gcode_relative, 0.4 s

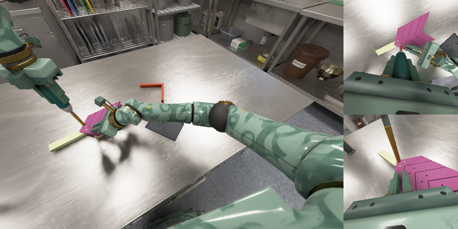R 552 178 44, 29 80 -52, 94 -34 0, 9. L 568 217 206, -1 -2 -100, -34 -94 3, 30. Base. Head -18 52. Camera 185 -24 497, 58 -19 -79, -32 -95 0

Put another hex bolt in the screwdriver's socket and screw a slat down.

T1 G91 G1 X-12.5 Y-38.4 Z28.9 A-2.4 B-1.5 C1.6 S9.5
T2 G91 G1 X13.3 Y0.0 Z10.7 A-12.8 B4.6 C-0.6 S0.4
